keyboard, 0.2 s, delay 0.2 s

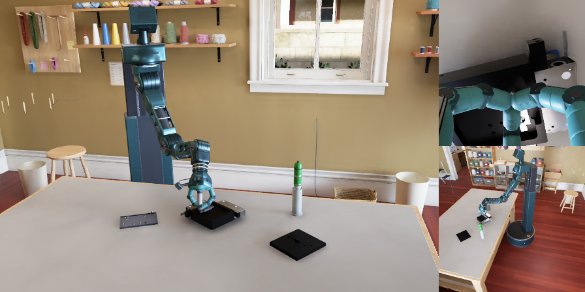R -91 736 1484, 0 100 0, 3 0 100, 0, tips 0 -9 136, 7 4 136, -7 4 136. Base. Camera 1548, -1 30 95, 100 3 0

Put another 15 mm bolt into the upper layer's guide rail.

> x1
